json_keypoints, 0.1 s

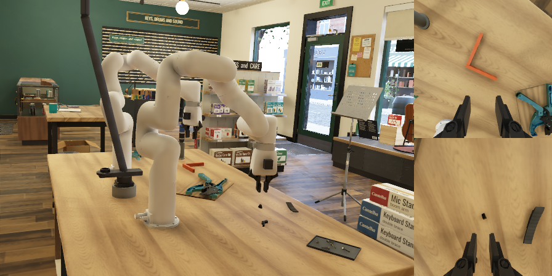R 484 -313 859, 0 0 -100, 97 -24 0, 20. L 432 330 961, 0 0 -100, 50 -87 0, 41. Camera -349 -1552 1293, 42 89 -17, 91 -41 6
{"right": {"points": [483.8, -312.8, 978.7, 464.8, -307.8, 858.6, 503.6, -317.5, 858.8]}, "left": {"points": [432.0, 330.6, 1080.9, 446.8, 303.9, 961.0, 416.6, 356.4, 960.9]}}

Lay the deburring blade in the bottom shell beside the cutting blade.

{"right": {"points": [488.1, -305.7, 954.7, 468.4, -305.4, 834.6, 508.4, -305.8, 834.8]}, "left": {"points": [431.9, 330.7, 1080.9, 446.7, 304.1, 961.0, 416.6, 356.5, 960.9]}}
